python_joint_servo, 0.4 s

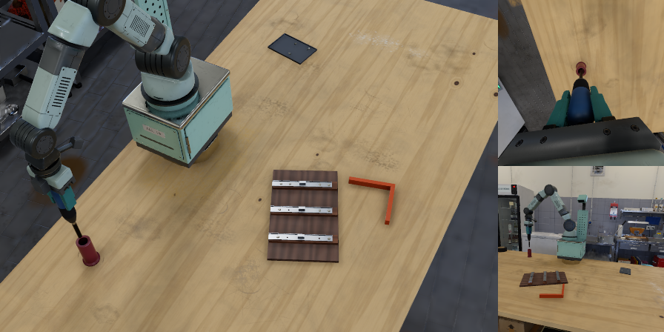R joints 80 26 -12 108 7 46 -6, 2 -482 271, 0 0 -100, 100 0 0, 36. Camera 917 -1001 1465, -37 53 -77, 86 51 -6
arm.servo_j([1.399, 0.458, -0.212, 1.892, 0.128, 0.804, -0.112])
arm.gripper.move(0.036)

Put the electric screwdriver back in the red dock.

arm.servo_j([1.402, 0.479, -0.208, 1.905, 0.136, 0.771, -0.118])
arm.gripper.move(0.026)
